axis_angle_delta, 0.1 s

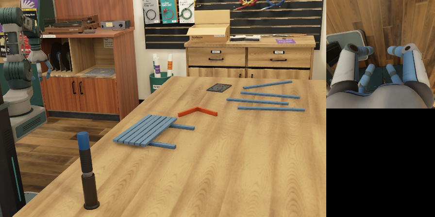R 502 152 873, 0 0 -100, 60 -80 0, 57, tips 0 -38 158, 39 0 158, 0 38 158, -38 0 158. Base. Camera -1406 -1221 1400, 90 30 -32, 29 -95 -5

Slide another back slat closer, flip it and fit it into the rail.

position: 0.0 -0.1 0.1; rotation: 0.14 -0.98 0.10 0.1; thumb: 0.0 0.0 0.0; index: -0.1 0.0 0.0; middle: 0.0 0.0 0.0; ring: 0.0 0.0 0.0
base: 4.2 0.0 0.1
